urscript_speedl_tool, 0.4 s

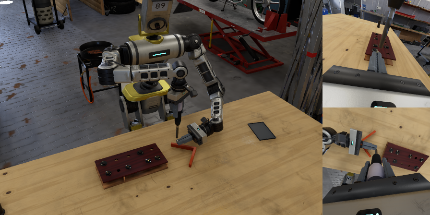R 78 761 1120, 1 100 -1, -58 0 -82, 34. L 90 930 1121, -89 19 -42, -43 -1 90, 2. Base. Camera 1794, 0 55 84, 100 0 0

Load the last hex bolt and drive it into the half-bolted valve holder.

speedl(in_tool([0.000, 0.000, 0.000, 0.00, 0.00, 0.00]), a=5) # right
rq_move(198) # right
speedl(in_tool([-0.001, -0.001, 0.000, 0.00, 0.00, 0.00]), a=5) # left
rq_move(255) # left
set_base([0.000, 0.000, 0.000])
